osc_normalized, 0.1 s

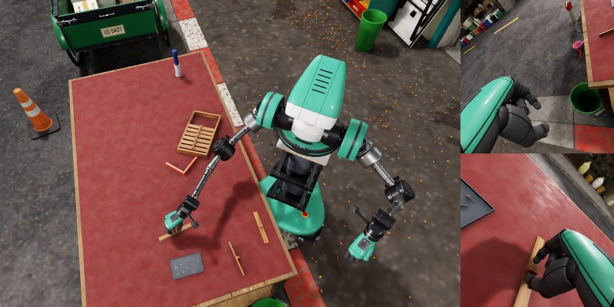R 707 -420 21, 5 -4 -100, 79 -61 6, 11, tips 15 28 124, 16 65 126, 6 43 74, -10 40 66, -21 39 59. L 541 350 262, 0 -1 -100, -96 26 0, 14, tips 15 -26 124, 15 -67 126, 6 -43 75, -10 -40 66, -21 -39 59. Base. Camera 1105 120 1579, -50 -26 -83, -45 89 -2

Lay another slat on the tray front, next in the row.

[0.000, 0.000, 0.000, 0.000, 0.000, 0.000, 0.88, 0.000, 0.032, 0.000, 0.001, -0.029, 0.000, 0.000, 0.000, 0.000, 0.000, 0.000, 0.000, 0.000, 0.000, 0.000, 0.000, 0.000, 0.000, 0.000, 0.000, 0.000, 0.70, 0.000, 0.000, 0.000, 0.000, 0.000, 0.000, 0.000, 0.000, 0.000, 0.000, 0.000, 0.000, 0.000, 0.000, 0.000, 0.000, 0.000, 0.000]
